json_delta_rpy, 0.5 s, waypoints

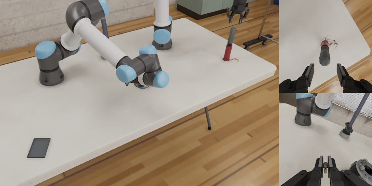R 471 -124 160, -91 -13 -39, -26 92 29, 10. L 454 685 281, 1 0 -100, 61 80 1, 50. Camera 1531 -727 985, -66 43 -61, 54 84 1

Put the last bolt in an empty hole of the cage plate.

{"right": {"position": {"x": -21.5, "y": 121.3, "z": 18.7}, "rotation": {"roll": -14.8, "pitch": 8.3, "yaw": -20.3}, "grip": 0.00}, "left": {"position": {"x": 0.1, "y": -0.1, "z": 0.1}, "rotation": {"roll": -0.1, "pitch": -0.1, "yaw": 0.0}}}
